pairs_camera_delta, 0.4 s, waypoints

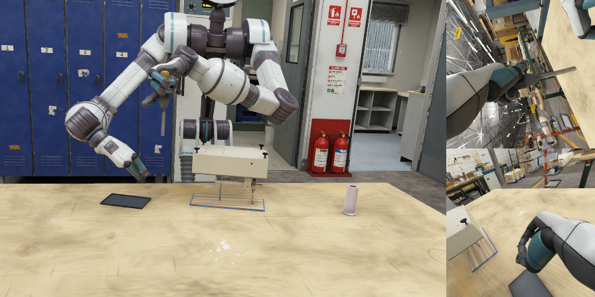R -255 84 1298, 50 64 58, 52 32 -79, 0, tips 24 49 133, 28 65 135, 9 55 83. L -135 -155 1133, 46 56 -68, 82 2 57, 0, tips 85 -117 98, 31 -43 85, 7 -45 74. Base. Camera 532, 6 -97 -24

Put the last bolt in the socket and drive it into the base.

R: position x=+42 y=-50 z=-42 rotation rx=+13.5 ry=+16.7 rz=-19.0 thumb thumb_x=+0 thumb_y=+2 thumb_z=-2 index index_x=+1 index_y=-3 index_z=-2 middle middle_x=+0 middle_y=-1 middle_z=+0 | L: position x=+0 y=+0 z=+0 rotation rx=+0.2 ry=+0.0 rz=+0.2 thumb thumb_x=-1 thumb_y=+0 thumb_z=+1 index index_x=+0 index_y=+0 index_z=-5 middle middle_x=+0 middle_y=-3 middle_z=-5 | base forward=+0 left=+0 turn_left=+0.0
